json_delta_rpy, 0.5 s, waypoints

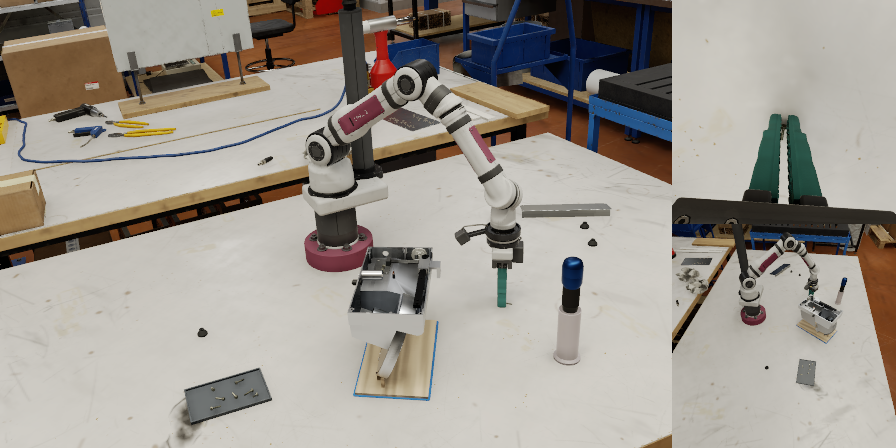R 379 217 12, 0 0 -100, -82 58 0, 6. Camera 1382 -471 818, -85 29 -45, 37 92 -10

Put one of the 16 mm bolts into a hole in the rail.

{"arm": {"position": {"x": 31.7, "y": -74.8, "z": 154.3}, "rotation": {"roll": -24.0, "pitch": 4.6, "yaw": 21.9}, "grip": 0.00}}
